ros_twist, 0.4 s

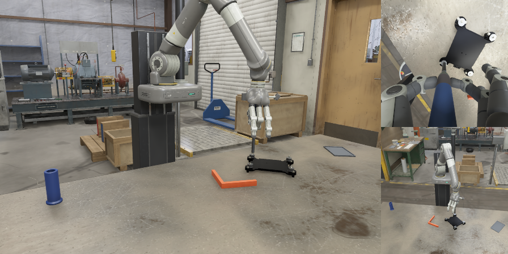R 482 218 154, -1 -1 -100, 88 -47 -1, 23, tips 0 -26 157, 30 94 176, 0 20 160, -30 94 176. Base. Camera 1335 -644 426, -83 52 -22, 53 85 0

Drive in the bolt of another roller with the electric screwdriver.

twist: {linear: {x: 0.000, y: 0.000, z: 0.000}, angular: {x: 0.00, y: 0.00, z: 0.00}}
gripper: {position: 0.008}
thumb: {thumb_x: 0.000, thumb_y: 0.000, thumb_z: 0.000}
index: {index_x: 0.000, index_y: 0.000, index_z: 0.000}
middle: {middle_x: 0.000, middle_y: 0.000, middle_z: 0.000}
ring: {ring_x: 0.000, ring_y: 0.000, ring_z: 0.000}
cmd_vel: {linear: {x: 0.000, y: 0.000}, angular: {z: 0.000}}
